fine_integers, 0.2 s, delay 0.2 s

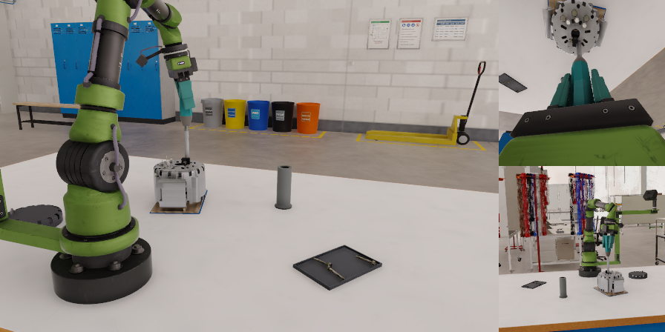R 425 46 275, 13 -16 -98, 78 63 0, 36. Camera -504 -452 383, 91 31 -26, 33 -94 1
42493,4642,27503,12665,26642,-1329,3567

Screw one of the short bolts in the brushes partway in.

42490,4643,27201,12657,26608,-1334,2572
